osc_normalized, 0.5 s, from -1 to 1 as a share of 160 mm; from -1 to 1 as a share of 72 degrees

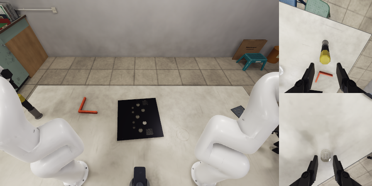R 189 -778 42, 0 0 -100, 74 -67 0, 37. L 409 698 270, 0 0 -100, 95 30 0, 54. Camera -82 0 806, 66 0 -75, 0 -100 0

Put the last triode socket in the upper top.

[-0.001, -0.003, -0.063, 0.000, 0.000, 0.000, 0.16, 0.000, 0.000, 0.000, 0.000, 0.000, 0.000, -0.20]
